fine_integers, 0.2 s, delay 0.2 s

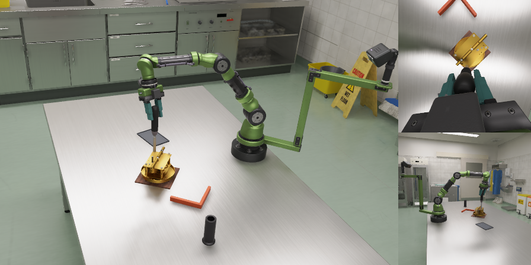R 320 -348 265, 12 26 -96, 89 -46 -1, 38. Camera 1715 333 1079, -82 -28 -50, -36 93 7
31993,-34757,26458,-25298,-15384,-3620,3782

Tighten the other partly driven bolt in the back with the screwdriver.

31973,-34825,26043,-25319,-15413,-3568,0
